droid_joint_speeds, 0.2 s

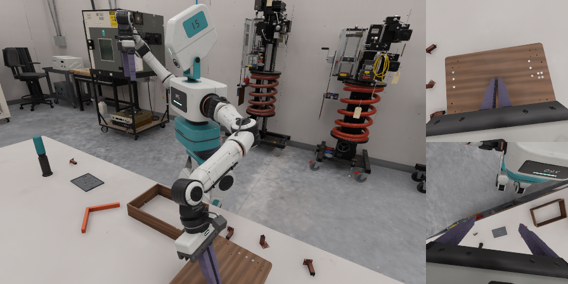R joints 144 33 -94 88 -43 115 -116, 336 -160 509, -1 0 -100, 0 100 0, 128. L joints 101 77 -117 57 -100 80 98, 365 748 114, -14 31 -94, 90 44 1, 7. Torso joints 344. Base. Camera 591 1082 687, -48 -78 -40, -86 51 4

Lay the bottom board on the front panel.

[0.00, 0.00, 0.00, 0.00, 0.00, 0.00, 0.00, 0.00, 0.07, 0.02, 0.04, 0.03, -0.05, 0.09, -0.01, 1.00, 0.000, 0.000, 0.000, 0.00]
